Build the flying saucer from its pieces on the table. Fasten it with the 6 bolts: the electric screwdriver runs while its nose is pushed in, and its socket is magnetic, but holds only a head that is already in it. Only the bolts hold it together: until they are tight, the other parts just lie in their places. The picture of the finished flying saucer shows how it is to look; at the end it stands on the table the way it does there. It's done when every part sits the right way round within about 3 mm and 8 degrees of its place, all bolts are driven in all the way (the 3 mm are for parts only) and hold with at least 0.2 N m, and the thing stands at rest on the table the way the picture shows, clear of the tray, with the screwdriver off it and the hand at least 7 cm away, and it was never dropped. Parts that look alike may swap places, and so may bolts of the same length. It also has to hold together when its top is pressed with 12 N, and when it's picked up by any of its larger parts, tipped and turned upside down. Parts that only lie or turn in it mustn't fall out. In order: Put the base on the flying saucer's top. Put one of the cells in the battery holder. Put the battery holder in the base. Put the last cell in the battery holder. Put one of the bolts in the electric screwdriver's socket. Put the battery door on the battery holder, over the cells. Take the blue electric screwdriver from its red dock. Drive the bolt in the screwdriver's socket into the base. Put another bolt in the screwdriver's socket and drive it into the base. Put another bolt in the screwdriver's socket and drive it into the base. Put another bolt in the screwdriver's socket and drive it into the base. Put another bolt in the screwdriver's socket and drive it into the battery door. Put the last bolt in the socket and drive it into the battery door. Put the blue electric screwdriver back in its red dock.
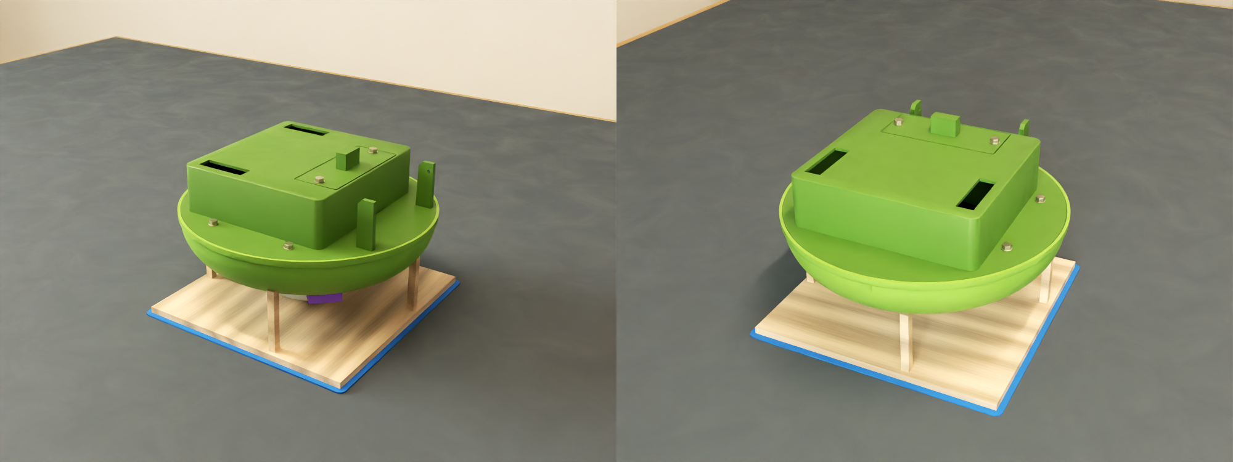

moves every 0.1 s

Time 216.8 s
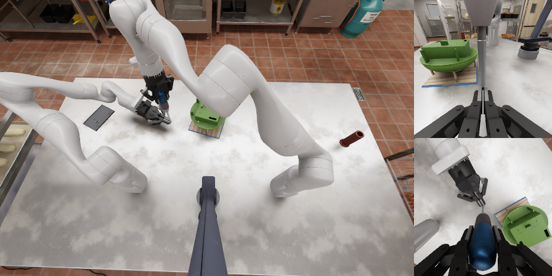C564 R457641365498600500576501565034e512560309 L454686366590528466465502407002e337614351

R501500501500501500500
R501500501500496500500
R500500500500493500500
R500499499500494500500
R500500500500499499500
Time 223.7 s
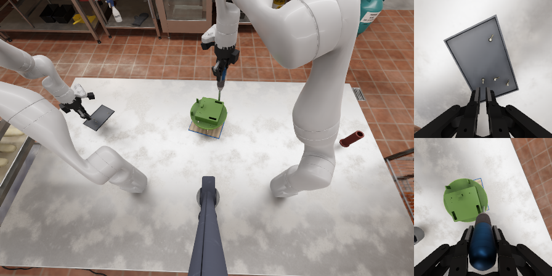C564 R518634391498600500553501585034e542540318 L343693375497600497564500423010e367551333

hold
hold
hold
hold
hold
hold
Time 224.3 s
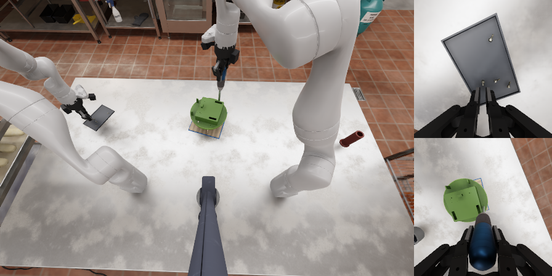C564 R518634391498600499553501585034e542540318 L343694375497600498564500423010e367551334

hold
hold
hold
hold
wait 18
R499501500 L500503500
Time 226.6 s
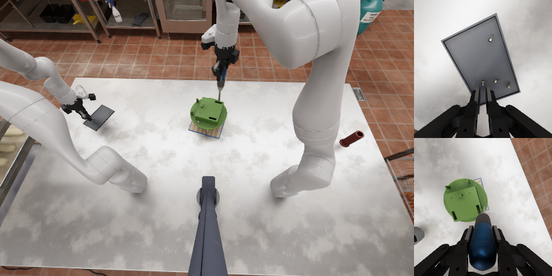C564 R518634391498600499553501585034e542540318 L343694375497600498564500423010e367551334

R499503500 L500506500
R499505500 L501508500500501501500
R499505500 L501506501
R499504500 L501504501
R500503500 L499504499
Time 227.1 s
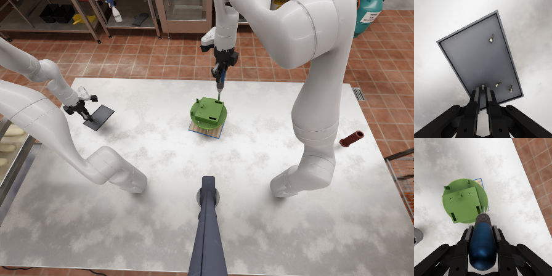C564 R517636391498600499553501585034e541540318 L343697375496600498563501422010e367553336

R500501501
L500502500500500500490
R500499500 L500501500
hold
hold
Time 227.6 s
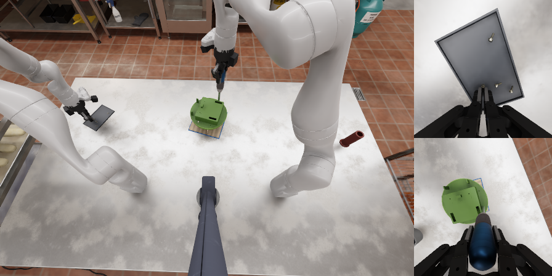C564 R517637392498600499553501585034e541540318 L343697375496600498563501422002e367553336

R500499501 L500498500
hold
R499499501
R498499500 L499503500
R498500499
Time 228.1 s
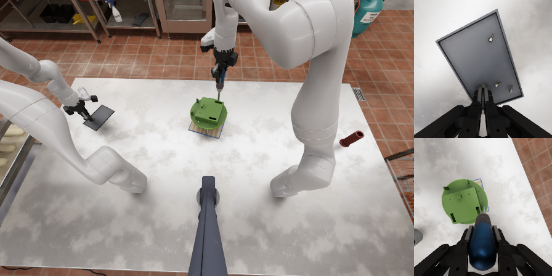C564 R517637392498600499553501585034e541541319 L343697375496600498563501422002e367553336

R500500498 L500502500
R502499498
R502500500
hold
R500500502
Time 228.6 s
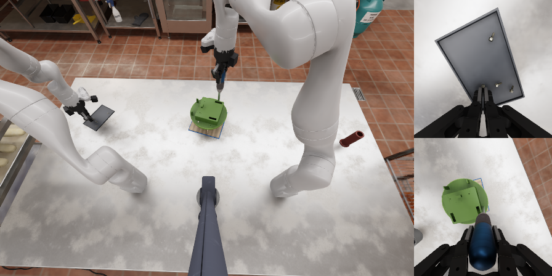C564 R517637391498600500553501585034e541540318 L343697375496600498563501422002e366553336

R500500501
R500500500
R500500500
R500500500
hold
hold
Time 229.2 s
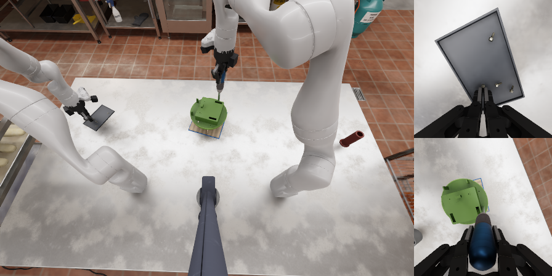C564 R517638392498600499553502585034e541541319 L343697375496600498563501422002e366553336

hold
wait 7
R500500500 L501496500
R500503500 L501489500
R500505499 L504480500500501498500
R500505499 L509475499500502496500
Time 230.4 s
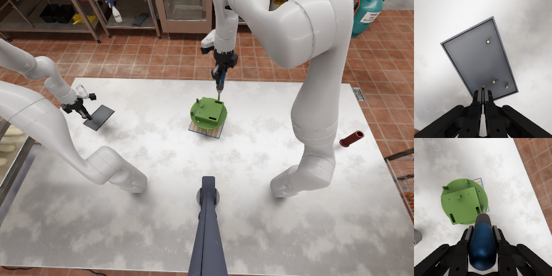C564 R517638392498600499553502585034e541541319 L345692375498600498562500422002e368551333

R500506499 L521478498499505492500
R500506500 L534486498498509487500
R500506500 L545494497497513482500
L551497498498514480500
L555499498497515478500
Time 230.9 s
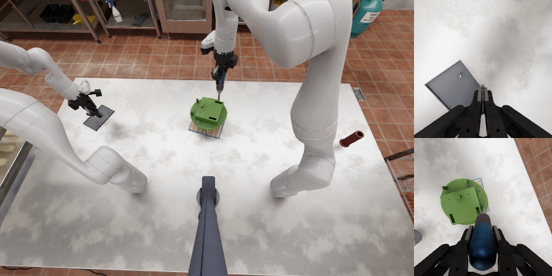C564 R517639392498600499553502585034e541541319 L365686374523597493544484411002e364550327

R500505499 L555500497497515478500
L554500496497515478500
L555500493497515478500
L556500494499514477500
L555500496501513477500
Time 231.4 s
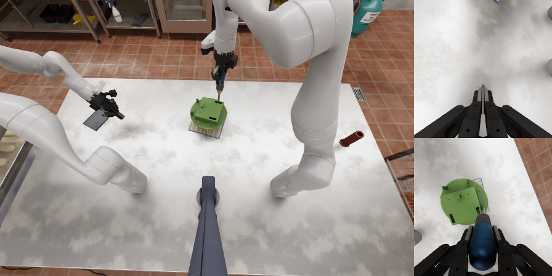C564 R517639392498600499553502585034e541541319 L394686372554582480509471405002e353563332

L553499496502511477500
R500505500 L552498495504510476500
L552498495505509476500
R500506499 L554498495505508475500
R500506499 L554499495505509476500
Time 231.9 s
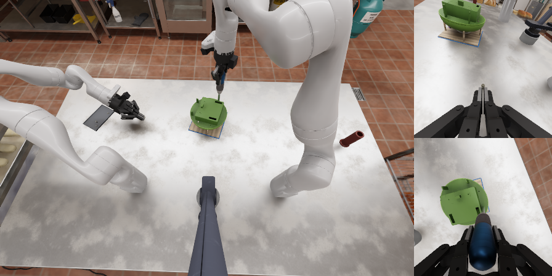C564 R517640392498600499553502585034e541541319 L422685370580555474481481404002e340584337

L553499495505509476500
L551498496505508478500
L548499496504506480500e496551521
L542501494503504485500
L535505492502503491500
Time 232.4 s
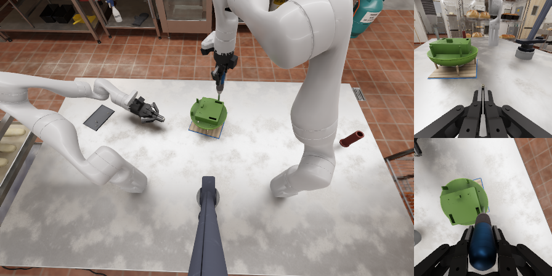C564 R517640392498600499553502585034e541541319 L447685368590528466465498406002e336611348

L525505493501501496500
L517504494
L509503496501500500500
hold
R500506500 L500500500500500500500
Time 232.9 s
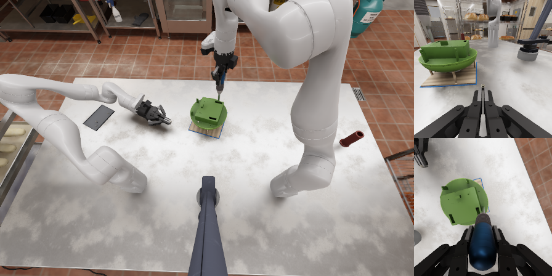C564 R517640392498600499553502585034e541541319 L454686366590526466464500407002e337616351

hold
hold
hold
hold
R499505499
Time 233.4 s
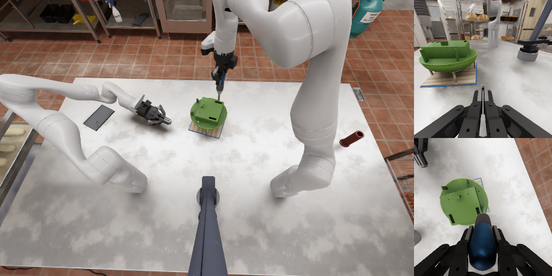C564 R517640392498600499553502585034e541541319 L454686366590526466465500407002e337616351

hold
hold
hold
hold
hold
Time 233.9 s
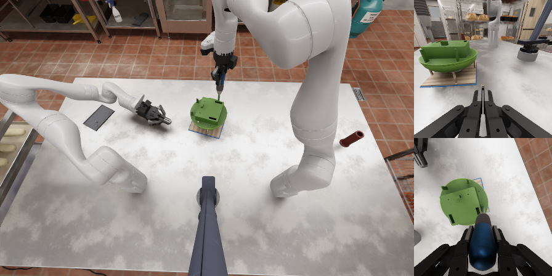C564 R517640392498600499553501585034e541541319 L454686366590526466465500407002e337616351

hold
hold
hold
R500504500
hold
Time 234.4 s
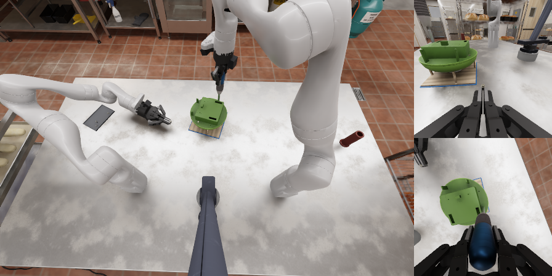C564 R517640392498600499552501585034e541541319 L454686366590526466465500407002e337616351

hold
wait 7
R500502499
R500497500e498500497
R501490500
R500485500
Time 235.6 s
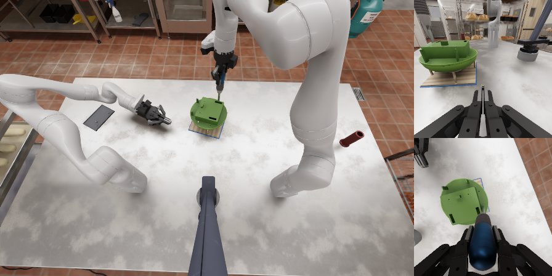C564 R517639392498600499553502585034e540541319 L454686366590526466465500407002e337616351

R500474499
R500471499
R501472500
R500478501
R499488500
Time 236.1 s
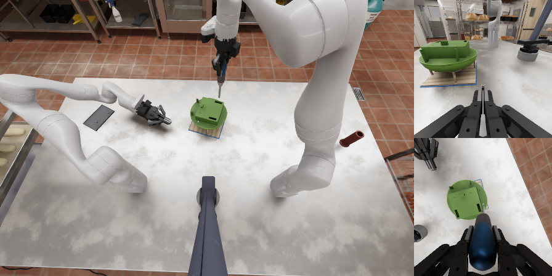C564 R518626391498600500553501585034e544539317 L454686366590526466464500407002e337616351

hold
R501499500
hold
hold
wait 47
R500498500
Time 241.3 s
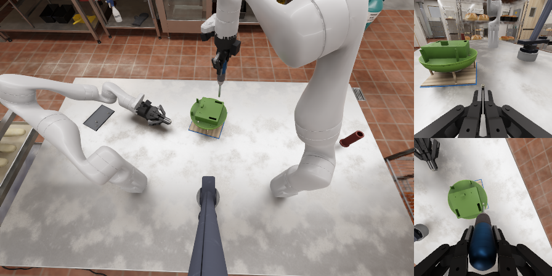C564 R517625391498600499553501585034e544539317 L454686366590526466465500407002e337616351

R499493500
R497487500
R492482498500501500500
R486481494500503500500
R474487489500506500500e488504494
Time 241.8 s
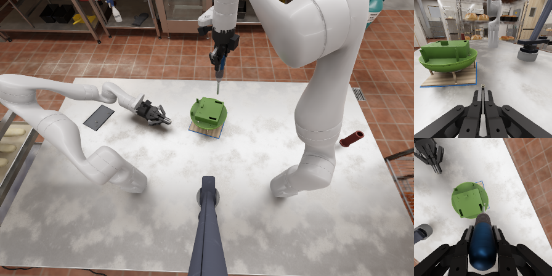C564 R514619390498600499554502584034e544539317 L454686366590526466464500407002e337616351

R463494484500508500500
R456500479500509499500
R455500479500510500500
R455501479500510500500
R456504481500509500500e477513493
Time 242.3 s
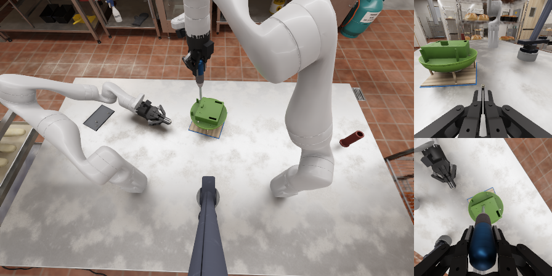C564 R493618380499600500568501573034e534543313 L454686366590526466464500407002e337616351

R455507481500509500500
R456509481500510501500
R455510481500510501500
R457512481500509500500
R460514483500509500500
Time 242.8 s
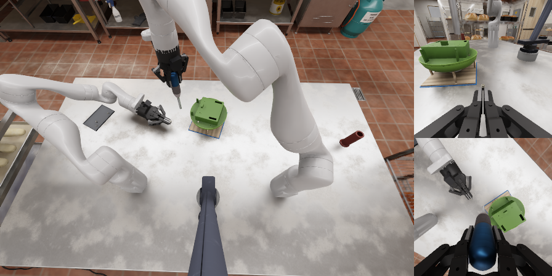C564 R470623370499600500580501560034e521552311 L454686366590526466464500407002e337616351

R463515485500509501500
R472518489500506501500e482516495
R483522493500504500500
R492520498
R497515500
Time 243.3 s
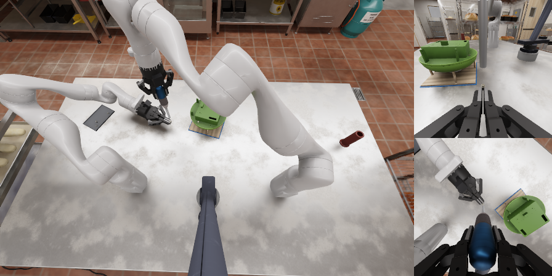C564 R457632364499600500586501552034e513559309 L454686366590526466465500407002e337616351

R499508500
hold
hold
hold
hold
hold
hold
R500499500
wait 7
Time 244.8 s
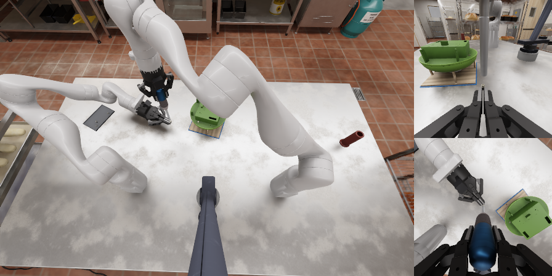C564 R457635364499600500586501552034e512559308 L454686366590526466464500407002e337616351

R500501500
R500504500
R500508500
R500509501
R500508501
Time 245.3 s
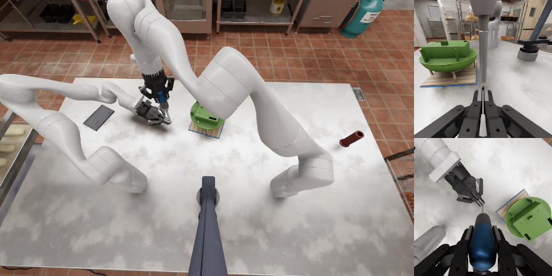C564 R457639365499600500586501552034e512560308 L454686366590526466465500407002e337616351

R500506500
R499504500
hold
R500500500500499500500
R500499500500496500500
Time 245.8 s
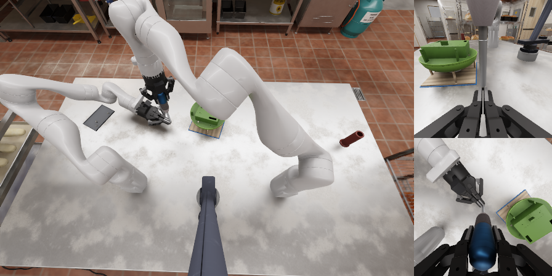C564 R457641365499600500585501553034e511560308 L454686366590526466464500407002e337616351

hold
R500499499500501500500
R500500499500505501500
R500499499500507501500
R500498500
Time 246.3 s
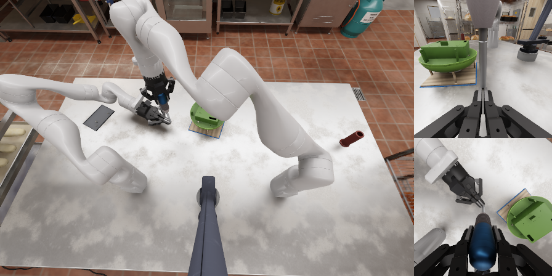C564 R457641364498600501587501548034e512560307 L454686366590526466464500407002e337616351

R500499501499499500500
R500499501499495500500
R500499500499493500500
R500499499
R500499499500501500500
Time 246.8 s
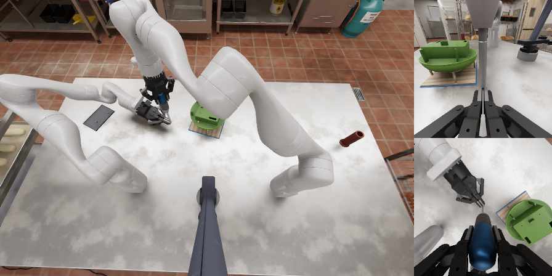C564 R457641365498600500584501555034e512560308 L454686366590526466464500407002e337616351

R501499500500504500500
R500499500
R500500500499501500500
hold
hold
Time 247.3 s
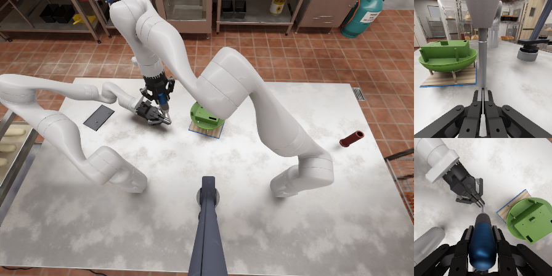C564 R457641365498600500586501552034e512560308 L454686366590526466464500407002e337616351

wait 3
R500499500
hold
hold
L500500500500500500514
L500500500500500500505
hold
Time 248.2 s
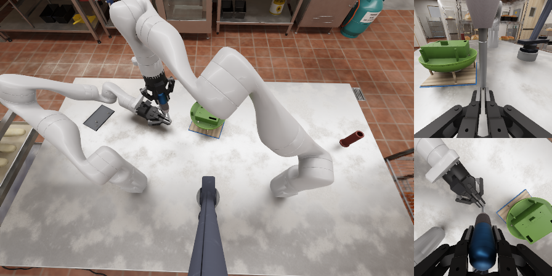C564 R457641365498600500586501552034e512560308 L454686366590526466464500407006e337616351

hold
hold
hold
R500499500
R500499500501500500500
hold
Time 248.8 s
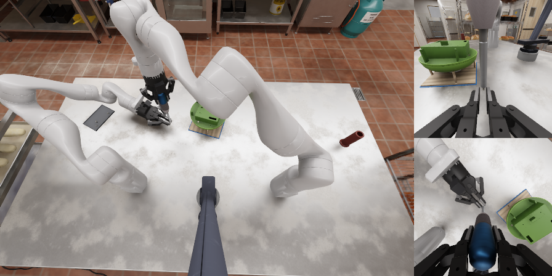C564 R457641365498600500586502551034e512560308 L454686366590526466464500407011e337616351

hold
hold
hold
hold
hold
hold
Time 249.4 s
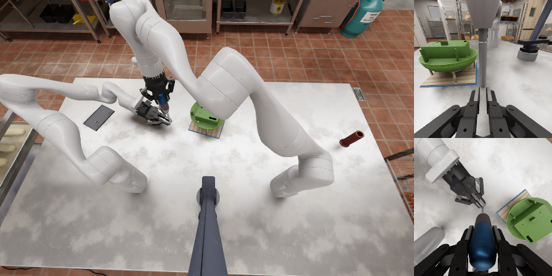C564 R457641365498600500586501552034e512560308 L454686366590526466464500407011e337616351

hold
hold
hold
hold
hold
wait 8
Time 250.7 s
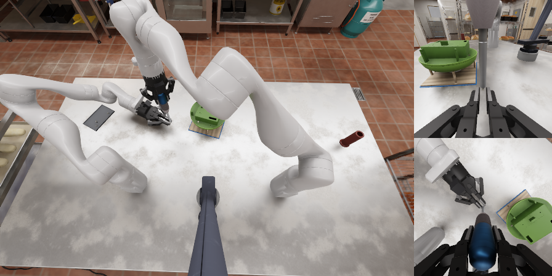C564 R457641365498600500586501552034e512560308 L454686366590526466464500407011e337616351

R500497500 L498500501
R501491500 L493498503
R503484500 L487496505
R506475503500498500500 L479495508498498502500
R510470507500496500500 L473494508495497505503
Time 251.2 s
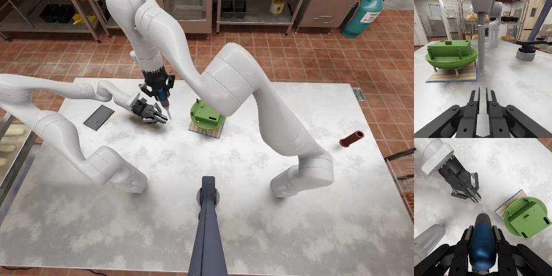C564 R458634365499600501585501553034e513558308 L447685368590527467466497406011e336614348

R520468514500494500500 L469496507490495511500
R529471520500491500500e516488510 L469498505485492516500
R534477523499489500500 L469500502481489521500
R534482523499489501500 L469501500478488523500
R536490524500490500500 L470500500477487524500
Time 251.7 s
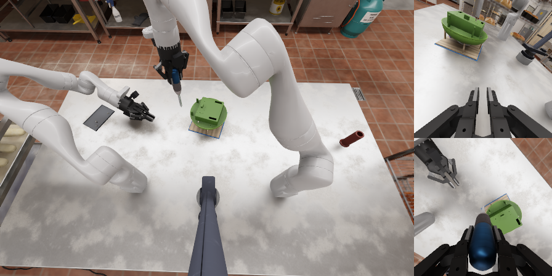C564 R474622376498600500574502567034e522552314 L430684369583546470490459409014e340592344

R537494525500490500500 L470500500478485524500
R538497525500489500500 L470501499480483524500
R539498526500489500500 L470502499481481523500
R539498525500489500500e515493510 L469500500482480523500
R538499524500490500500 L469499499482480523500
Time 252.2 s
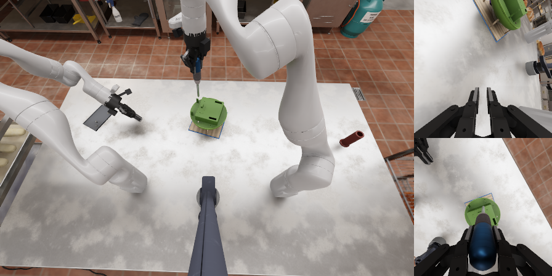C564 R494621390498600499559502581034e531547321 L414684368569568475541435435014e355568342

R531503520500492500500 L470500499484479522500
R524510517500494499500 L471500499485478521500
R513522509500496499500 L471500499487476521500
R505527504 L470500499488474521500
R500524500 L470501498489474520500
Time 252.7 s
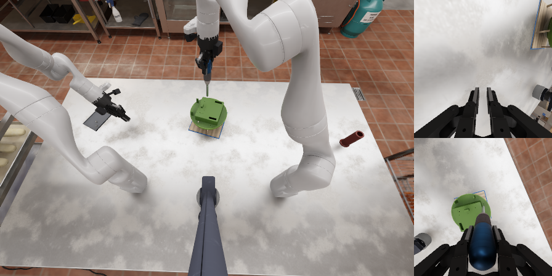C564 R503630396498600499553502585034e534547324 L398684367550585481583447481014e370553340

R499517499 L471501498490475520500e533480499
R501509500 L472500500492474519500
L472500501493473518500e533484501
L471500501495472518500
L472500501496472517500
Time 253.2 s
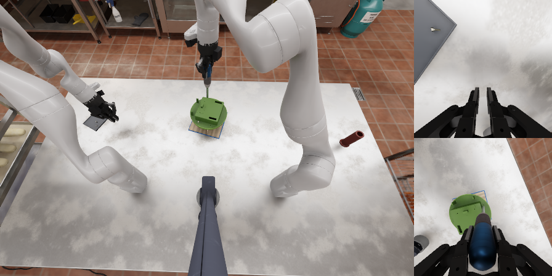C564 R503634396499600499553502585034e533547324 L383684367528595488592477532014e386544340

L471500500498472516500
L472500499498473516500e527492504
L471499500499473516500
L471500501501471515500
L469500501503469515500
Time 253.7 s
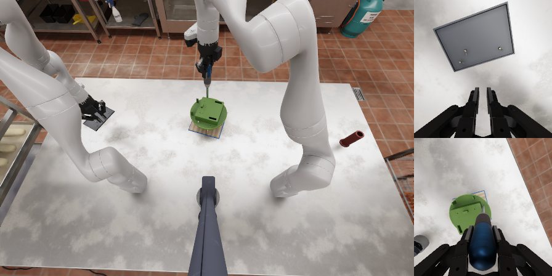C564 R503634396498600499553502585034e533547324 L368684367506600496566499575014e397540340

L469500500505468515500
L469499499506469515500
L472502498506471513500
L477507499505476511500
L484516499503484508500
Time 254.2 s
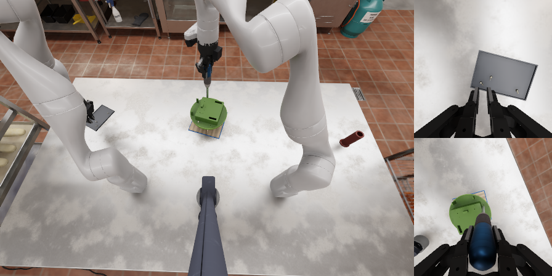C564 R503634396498600499553501585034e533547324 L353686366483599503520501598014e405540344

L491520500501491505500
L497520499500496502500
L499515500
L500509499
hold
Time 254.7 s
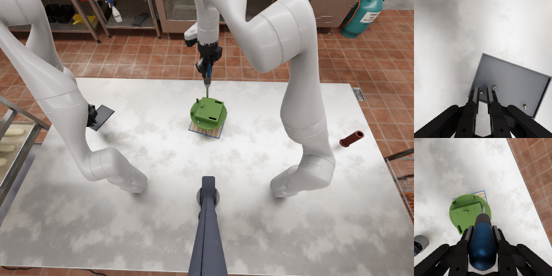C564 R503634396498600499553502585034e533547324 L352694366480598502514501599014e402545350

hold
hold
hold
hold
hold
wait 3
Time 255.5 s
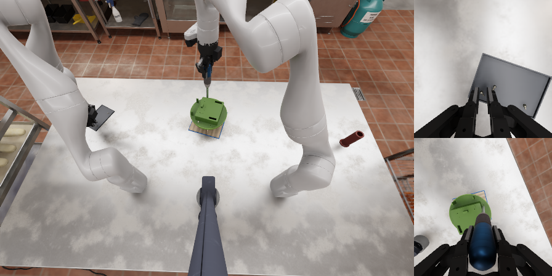C564 R503634396498600499553502585034e533547324 L352694366480598502515501599014e401545350

hold
hold
hold
hold
hold
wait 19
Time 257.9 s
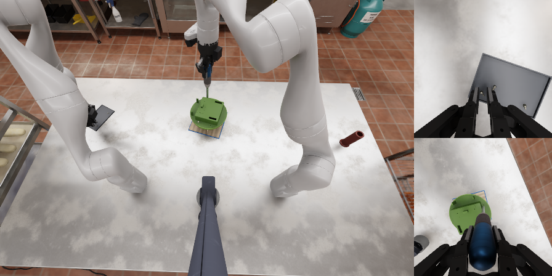C564 R503634396498600499553502585034e533547324 L352694366480598502515501599014e401545350

R499501500 L500502499
R498503501 L499506499501499501500
R497504501 L499507499
R498504501 L500506499
R499502501 L500505499
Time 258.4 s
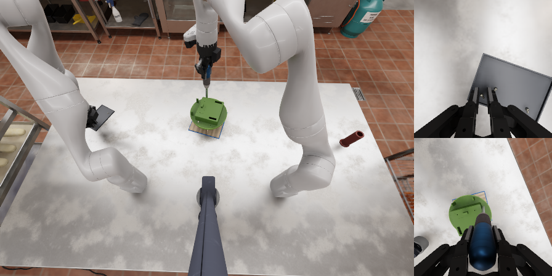C564 R502636396498600499553501585034e532548324 L352696366479598503514500599014e400546351

R500502500 L501505499
R500501500 L501503500
R500501500 L500501500500500500486
hold
R500499499
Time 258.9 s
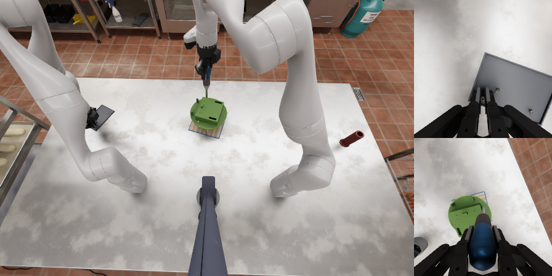C564 R502637396498600499553502585034e532548325 L352697365480598503514500599006e399547351

hold
R501498501
R500499502
R499499501
hold
